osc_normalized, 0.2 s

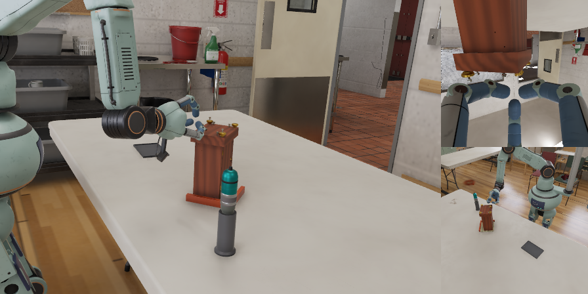R 464 -248 228, 91 39 -14, -27 81 53, 15, tips 0 -16 133, 13 8 132, -13 8 133. Base. Camera -50 -1214 494, 50 81 -29, 86 -51 6

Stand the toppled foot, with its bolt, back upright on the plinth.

[-0.035, -0.014, 0.035, 0.000, 0.000, 0.000, 0.79, 0.000, 0.000, 0.000, 0.000, 0.000, 0.000, 0.000, 0.000, 0.000, 0.000, 0.000, 0.000]
